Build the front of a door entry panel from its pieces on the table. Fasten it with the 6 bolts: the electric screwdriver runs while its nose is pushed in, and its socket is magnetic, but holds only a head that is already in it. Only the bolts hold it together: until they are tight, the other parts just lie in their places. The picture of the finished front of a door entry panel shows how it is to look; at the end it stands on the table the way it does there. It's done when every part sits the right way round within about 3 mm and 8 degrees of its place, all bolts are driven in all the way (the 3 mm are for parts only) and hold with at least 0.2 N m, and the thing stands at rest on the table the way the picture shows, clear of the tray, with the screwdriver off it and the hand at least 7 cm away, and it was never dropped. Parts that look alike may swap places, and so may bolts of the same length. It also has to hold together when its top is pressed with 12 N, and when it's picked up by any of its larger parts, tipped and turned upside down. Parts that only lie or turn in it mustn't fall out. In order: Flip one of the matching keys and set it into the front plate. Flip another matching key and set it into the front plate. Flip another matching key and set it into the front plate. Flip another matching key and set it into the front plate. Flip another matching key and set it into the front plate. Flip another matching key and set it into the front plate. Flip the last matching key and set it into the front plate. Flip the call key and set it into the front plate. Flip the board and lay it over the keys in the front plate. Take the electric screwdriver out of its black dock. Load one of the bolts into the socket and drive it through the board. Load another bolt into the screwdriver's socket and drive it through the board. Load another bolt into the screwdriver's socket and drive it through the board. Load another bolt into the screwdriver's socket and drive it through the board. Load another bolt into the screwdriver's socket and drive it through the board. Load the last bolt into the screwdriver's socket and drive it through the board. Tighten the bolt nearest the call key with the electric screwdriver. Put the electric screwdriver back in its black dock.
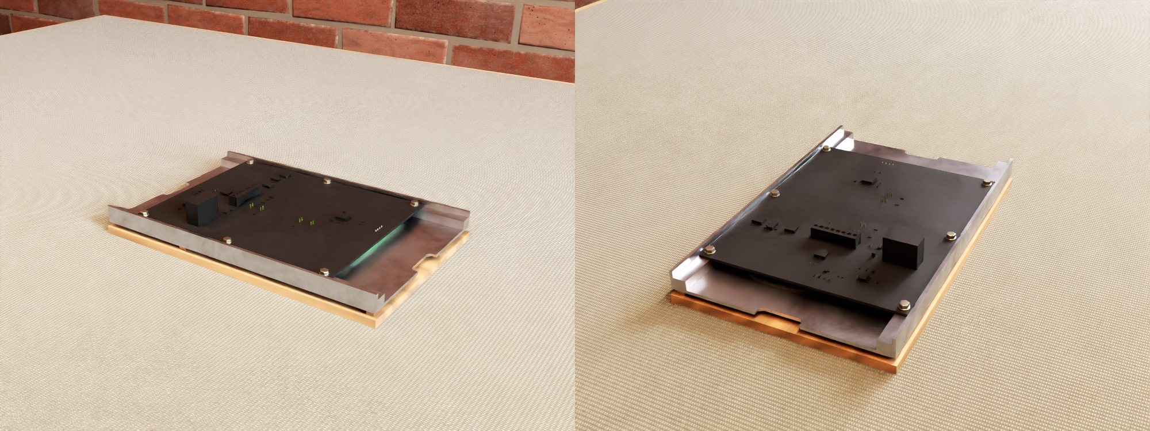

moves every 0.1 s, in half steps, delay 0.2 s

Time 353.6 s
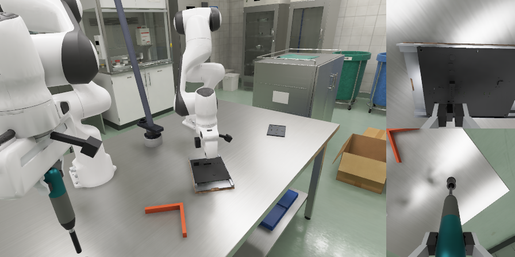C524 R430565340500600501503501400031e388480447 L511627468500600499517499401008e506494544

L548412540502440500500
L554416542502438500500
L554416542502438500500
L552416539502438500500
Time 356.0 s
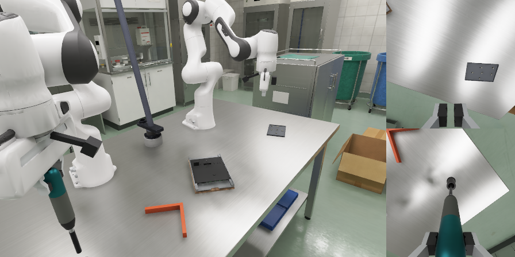C524 R430565339500600501503501400031e388480447 L586583528500600500526500597008e510482607

L552584541500438498500
L551586543500438500500
L551586543500438500500
L552588541500438498500
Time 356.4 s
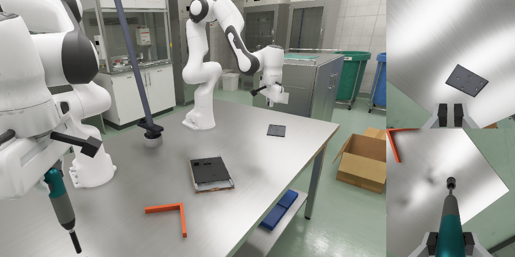C524 R430565339500600501503501400031e388480447 L597601537499600500480500598008e519480594

L549590537500440498500
L545590536500442498500
L538582530502448499500
L526570521502454499500
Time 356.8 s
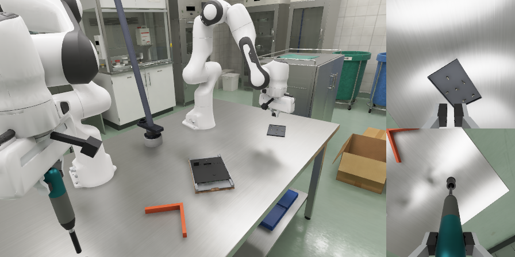C524 R430565339500600501503501400031e388480447 L608619545499600499438500579008e533484576

L514552512500468498500
L506534508500480498500
L503518503
hold
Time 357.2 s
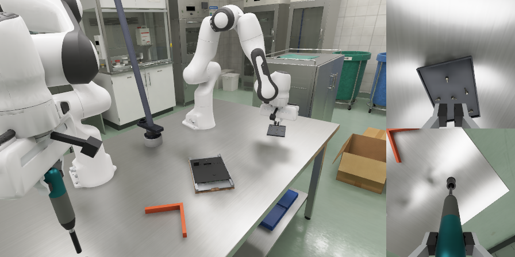C524 R430565339500600501503501400031e388480447 L613633549499600500418500557008e544491564

hold
L500500500500500500500
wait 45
L500502500
L502518499500498500500
L503536497500496500500
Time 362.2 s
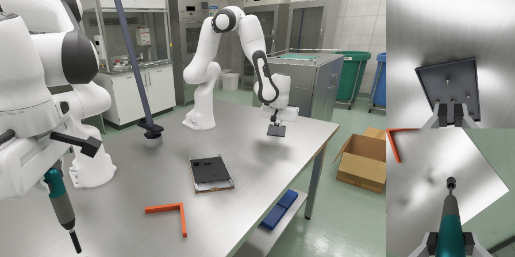C524 R430565339500600501503501400031e388480447 L613634549500600500417500555008e546493562

L503542497
L505534497500498500500
L502524499
L499516498
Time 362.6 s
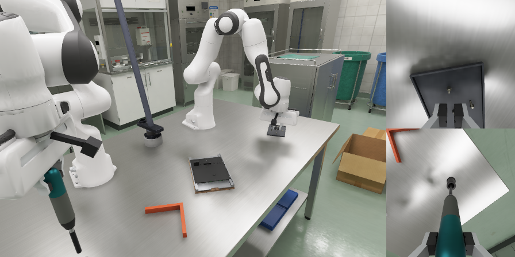C524 R430565339500600501503501400031e388480447 L613640548500600500416500554008e551497559

hold
L500504500
hold
L500504500
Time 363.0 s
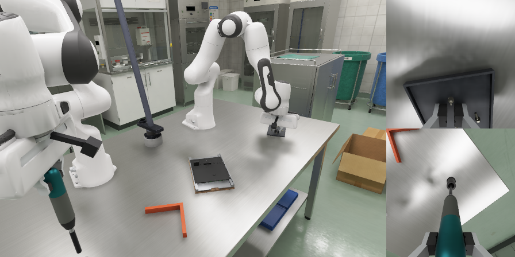C524 R430565339500600501503501400031e388480447 L614644548500600500415500553008e553499557

L500504500500500500492
hold
hold
hold
hold
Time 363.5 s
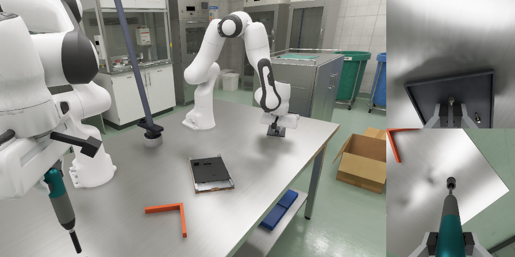C524 R430565339500600501503501400031e388480447 L614644548500600500415500553002e554499557

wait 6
L498504501500500500514
L498504501500500500507
hold
hold
hold
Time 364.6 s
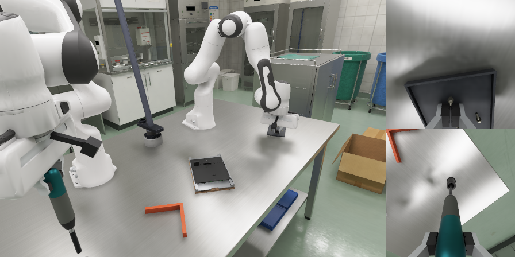C524 R430565339500600501503501400031e388480447 L614644548500600500415500553002e554499557

hold
hold
hold
L500504502500500500493
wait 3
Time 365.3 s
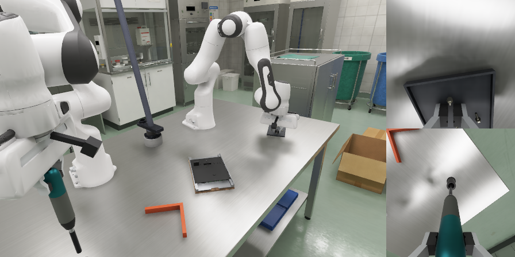C524 R430565339500600501503501400031e388480447 L614644548500600500415500553002e554499557

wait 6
L500504500500500500514
L500504500500500500507
hold
hold
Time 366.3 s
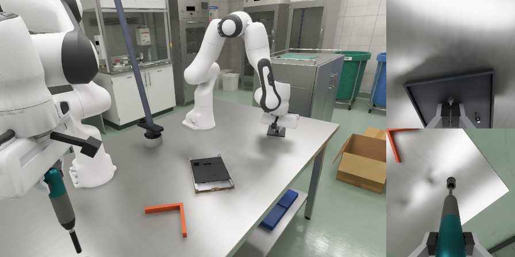C524 R430565339500600501503501400031e388480447 L614644548500600500415500553002e554499558

hold
hold
L498506501
hold
hold
hold
L498506500500500502493
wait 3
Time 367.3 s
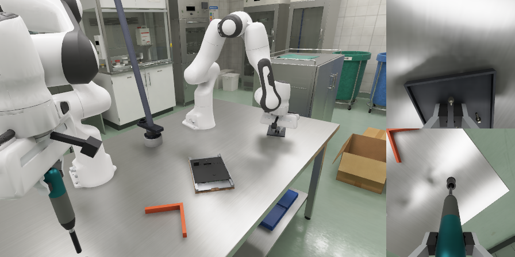C524 R430565339500600501503501400031e388480447 L614644548500600500415500553007e554499558

L498506501500500500500
hold
hold
hold
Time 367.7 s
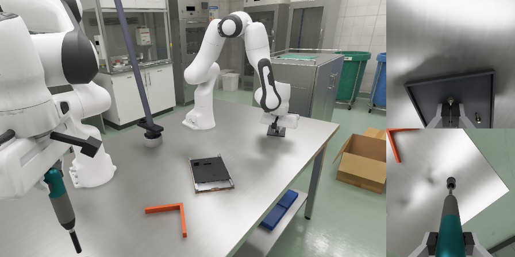C524 R430565339500600501503501400031e388480447 L614644548500600500415500553001e554499558

hold
hold
L498506501500500500515
L498506501500500500507
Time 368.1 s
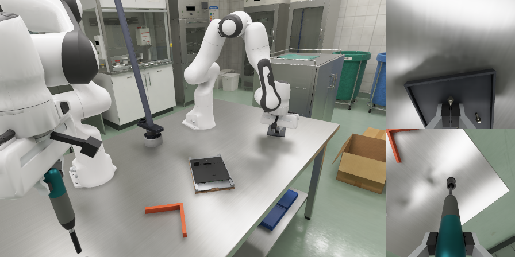C524 R430565339500600501503501400031e388480447 L614644548500600500415500553002e554499558

hold
hold
hold
L500508500
hold
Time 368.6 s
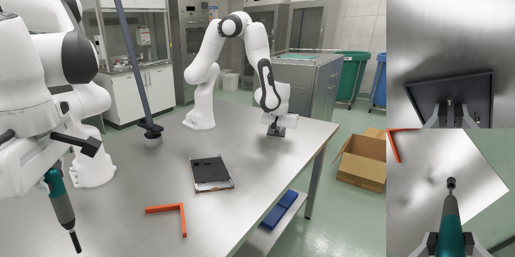C524 R430565339500600501503501400031e388480447 L614644548500600500415500553008e554499558

hold
L500508500500500500492
hold
L502508499500500500500
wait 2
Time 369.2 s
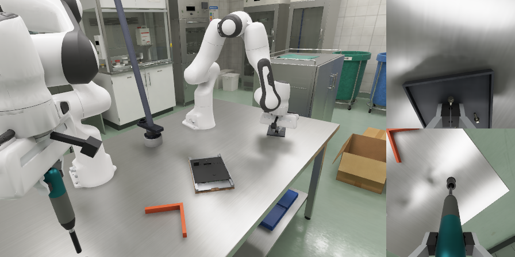C524 R430565339500600501503501400031e388480447 L614644548500600500415500553002e554499558

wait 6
R500496500
R507478506500502500500 L500488500
R515456516500504500500 L499464498
R533446535498506500500 L490436481495500503500
R551454554500508500500 L478422462490500506500
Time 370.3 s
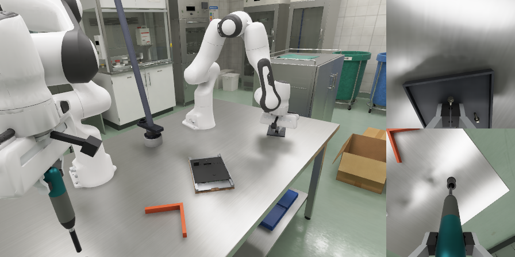C524 R431564340500600501502501400031e387480447 L613643548500600500415500553002e553499558

R568468566500508500500 L463436440483500512500
R575484572500508500500 L451462422473502518500
R579494575500508500500 L445478413468502523500
R579498575502508500500 L444480408466500523500
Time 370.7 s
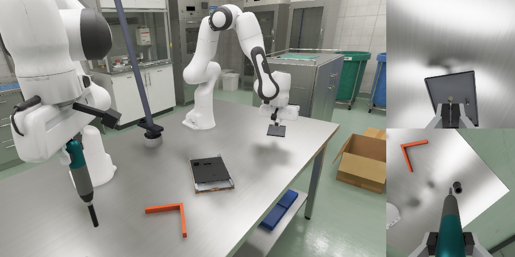C524 R441554350501600500496500400031e383480454 L609629541496600493415500553002e542490565

R579500575502508499500 L445482406466500523500
R579500575500508498500 L444484408466502523500
R579500575500508500500 L442484410466502523500
R579498573500508500500 L442482410466500523500
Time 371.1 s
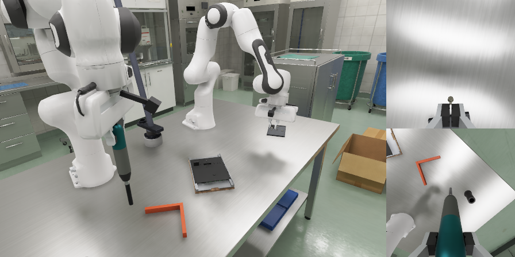C524 R458554366500600501489501401031e383480457 L597625522481593470416500554002e539488566

R579498571500508500500 L442484410466500523500
R579498571500508498500 L442484408464500522500
R579500571502508499500 L442484408464500522500
R579500571502508500500 L442482410466502523500
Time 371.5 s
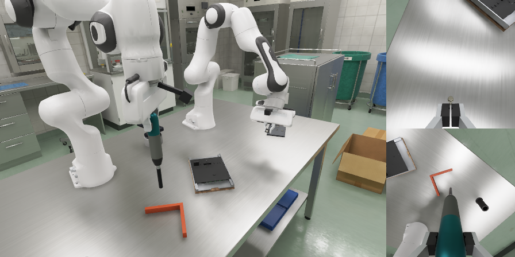C524 R475554382500600500482500402031e385480459 L584622503467579449416499554002e539489564

R579502573500508500500 L444480410466502523500
R579500573500508498500 L444478410466500523500
R577500572500508498500 L446478411466500521500
R577500572500508500500 L447480413466500521500e514524466
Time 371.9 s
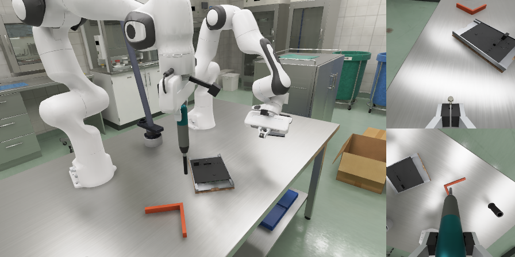C524 R492555397500600501476501403031e391480458 L572618483455559433417499555002e542492560

R577498572500508500500 L454482425469498519500
R579498575500508500500 L461486441475498517500
R578498577500508498500 L473490458483500510500
R578498579500508498500 L480496471488500507500
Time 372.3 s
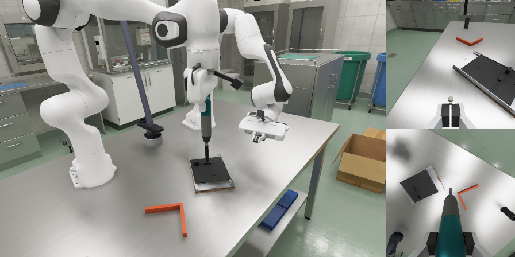C524 R509555413500600501469501405031e399480456 L561614466448534422417500555002e544496554

R577496574500508498500 L490498483493500504500
R579498573500508500500
R577498574500508500500
R574498578500508498500
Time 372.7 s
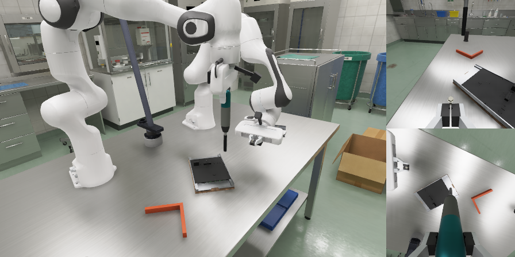C524 R526555430500600501463501407031e410483453 L556613459446524419417500555002e546499551

R574498576500508498500
R575502572500508498500
R565504561502506499500
R552502548500504498500
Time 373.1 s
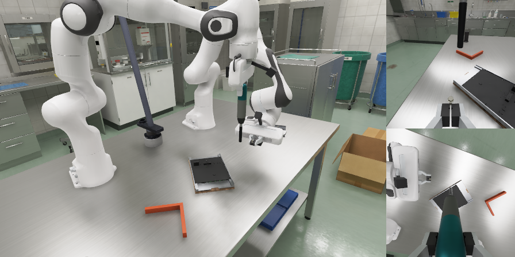C524 R542554446500600500457500410031e423488452 L556612459446524419417500555002e546499551

R539500534500504498500
R528500529
R517498516500502500500
hold
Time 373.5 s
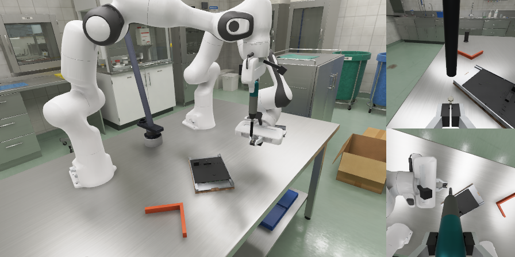C524 R554555457500600501453501412031e434495452 L556613459446524419417500555002e546499551

R502498500
hold
hold
hold
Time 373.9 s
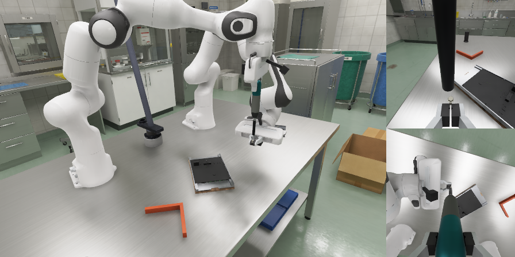C524 R556555459500600501452501412031e437496452 L556613459446524419417500555002e546499551

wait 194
R496510499
R494522499
R494526499
R498518500
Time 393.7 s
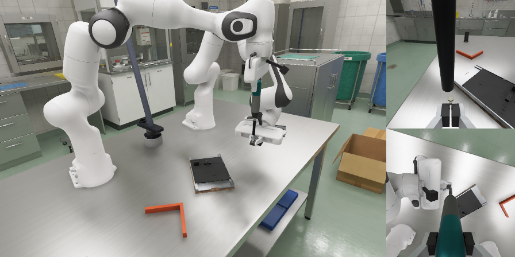C524 R556556459500600501452501412031e437496452 L556613459446524419417500555002e546499551

R500512500 L500498500
R502508500
R502506500
R502504499
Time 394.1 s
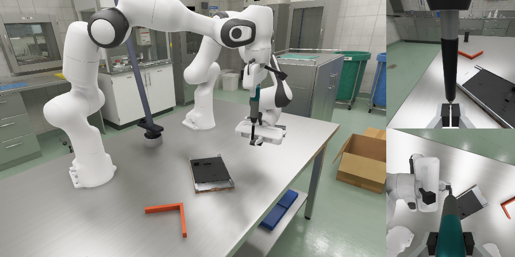C524 R555561458500600501452501412031e436496452 L556612459446524419417500555002e546499551

R502504500500496500500
R501504502500492498500
R499504504500484498500
R497504503500478500500
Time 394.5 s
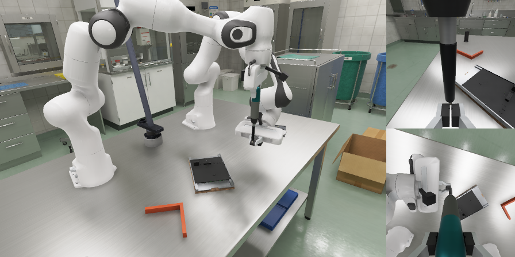C524 R556561458499600501453501412031e437496452 L556613459446524419417500555002e546499551

R496504501500472500500
R497504497502468500500
R497504495502468500500
R501504496500468502500
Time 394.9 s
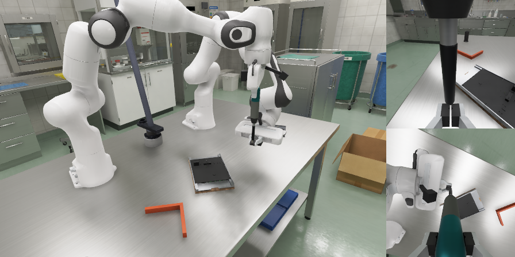C524 R555561459500600500467500405031e436496452 L556613459446524419417500555002e546499551

R502504500500468502500
R502506500500468500500
R500504500500468500500
R500504502500468500500
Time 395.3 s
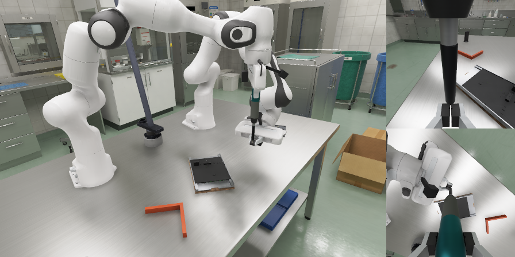C524 R556561458499600501492501400031e437496451 L556613459446524419417500555002e546499551

R498504501500468500500
R496504499500468500500 L500498500
R499504498500468500500
R499506496502468500500
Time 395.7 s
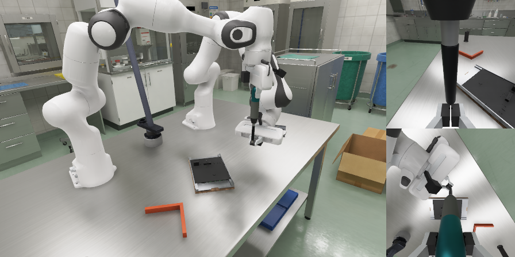C524 R555561458499600501516501401031e437496450 L556613459446524419417500555001e546499551

R501506496500468500500
R500504498500468500500
R502504500500470500500
R501504502500472500500
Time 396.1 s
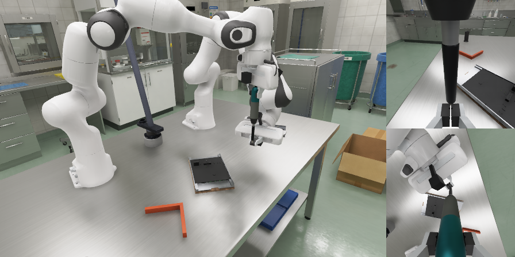C524 R555562458500600501539501408031e437496449 L556613459446524419417500555001e546499551

R500506502500478500500
R498506501500484498500
R498506500502490499500
hold
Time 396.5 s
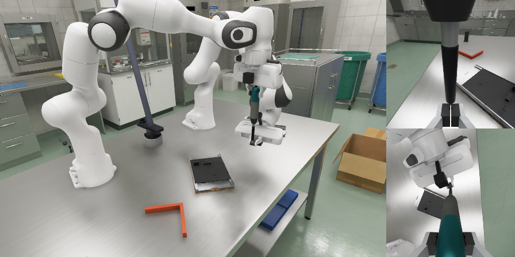C524 R556562458499600500557501418031e437497449 L556613459446524419417500555001e546499551

R500504500
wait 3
R500502500
R500498500
R500500500
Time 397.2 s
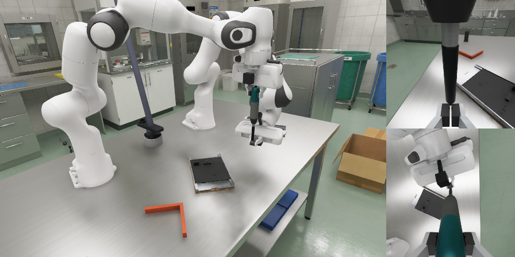C524 R555562458500600501561501421031e436496449 L556613459446524419417500555002e546499551

R502502500
R502502500500504500500
R501502502500508500500
R499502504500516500500
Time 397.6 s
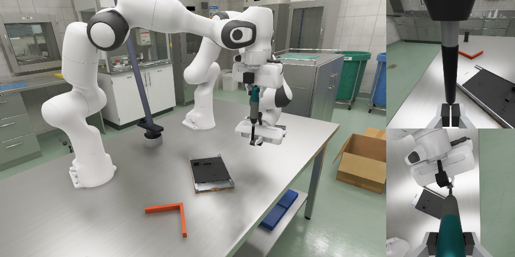C524 R556561458500600501561501421031e437497449 L556613459446524419417500555002e546499551

R497502503502524500500
R496502501502528499500
R496502499502530500500
R499502498502532500500
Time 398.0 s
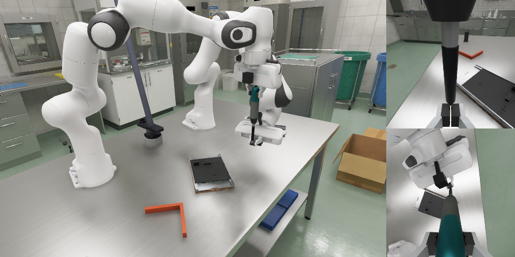C524 R555562458500600500551500414031e437496449 L556613459446524419417500555001e546499551

R502500499501532502500
R504500499500532502500
R503500503500532500500
R500500502500532500500
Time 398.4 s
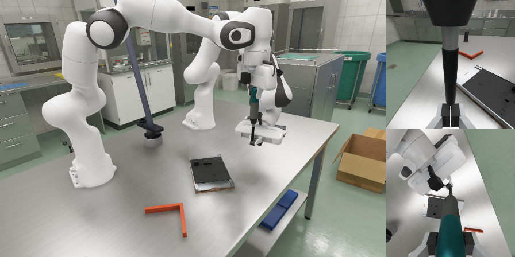C524 R555562458500600501529501404031e436496450 L556612459446524419417500555001e546499551

R500500502500530500500
R498500501500530500500
R496500501500532500500
R498500500502532500500
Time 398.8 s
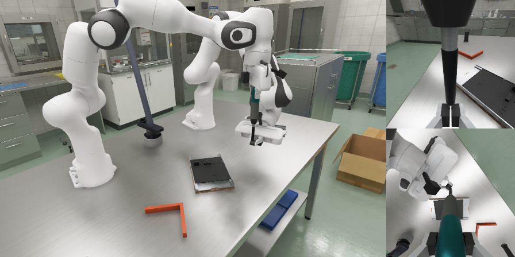C524 R555562458500600501505501400031e437496451 L556612459446524419417500555002e546499551

R500500498502532500500
R500500498502532500500
R501500502500530500500
R501500502500528502500
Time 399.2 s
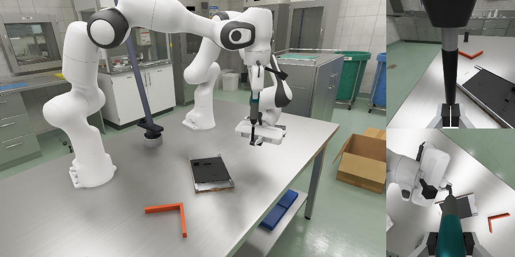C524 R555562458500600501480501402031e436496451 L556613459446524419417500555001e546499551

R502500500500528500500
R500500500500522500500
R498502501500516500500
hold
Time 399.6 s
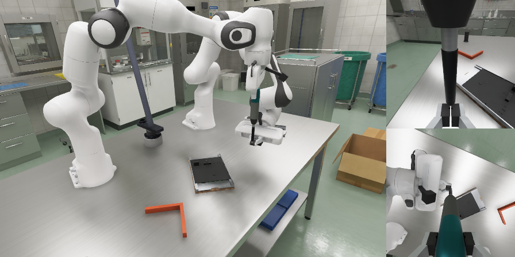C524 R555562458500600501459501409031e436496452 L556613459446524419417500555001e546499551

hold
R500500498
hold
hold
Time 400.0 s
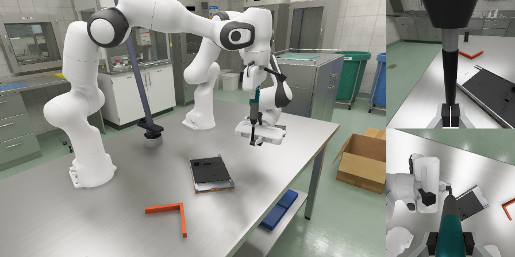C524 R555562459500600501452501412031e436496452 L556613459446524419417500555001e546499551

hold
hold
hold
hold
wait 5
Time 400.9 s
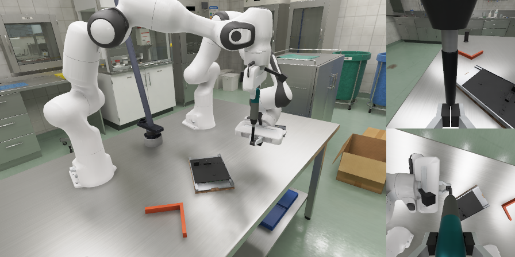C524 R555562459500600501452501412031e436496452 L556612459446524419417500555001e546499551

hold
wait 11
R500498500 L500500500500500500514
L500500500500500500508
hold
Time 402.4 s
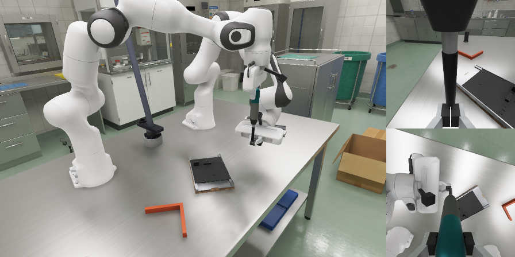C524 R555562458500600501452501412031e436496452 L556612459446524419417500555001e546499551

hold
hold
hold
R500496500
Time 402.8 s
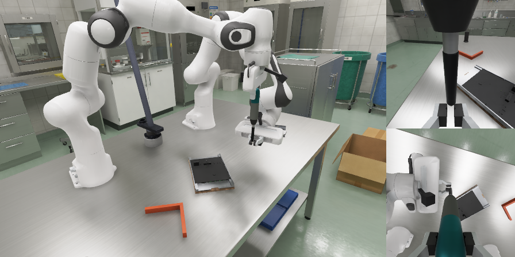C524 R555563459500600501452501412031e436496452 L556612459446524419417500555008e546499551

R500492500
R500486500
R500480500
R494476499 L503500505
R476482490500496500500 L513496522
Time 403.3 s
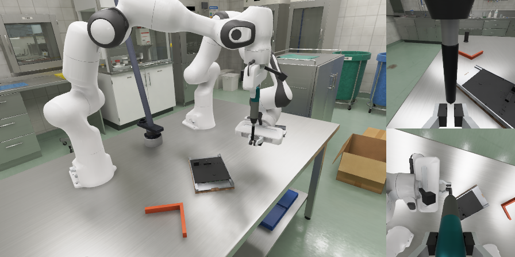C524 R555561458500600501452501412031e436496452 L556612459446524419417500555008e546499551

R453490480500490500500 L528490544
R429504472500484500500 L546492567510498500500
R413516467500480500500 L552498583523496499500
R408526463500480500500 L556504590533494500500
